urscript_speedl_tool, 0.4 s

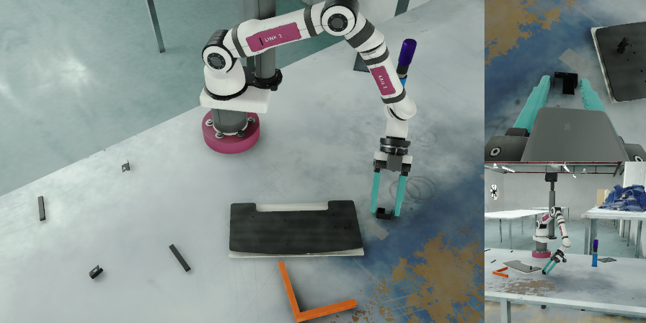R 299 837 549, -16 71 -69, -98 0 22, 44. Camera 857, -5 76 65, 100 6 0

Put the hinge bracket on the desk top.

speedl(in_tool([-0.001, 0.001, 0.010, 0.00, 0.00, 0.00]), a=5)
rq_move(114)
